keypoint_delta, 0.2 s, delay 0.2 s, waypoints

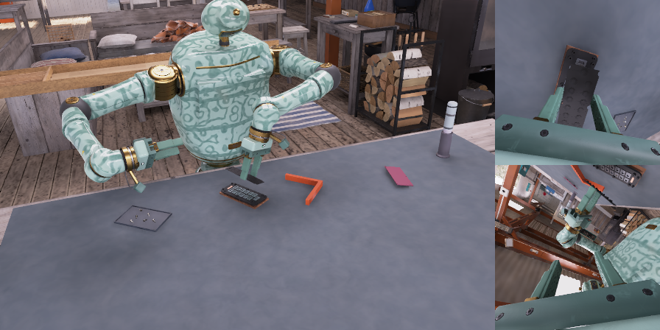R -228 513 1100, 88 0 48, -34 71 62, 57. L -26 659 1183, -29 95 -14, -54 -28 -79, 47. Base. Camera 1503, -2 47 88, 100 5 0

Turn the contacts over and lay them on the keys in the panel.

R500499500500501502499502500 L458534479561530538567494526 B500500500
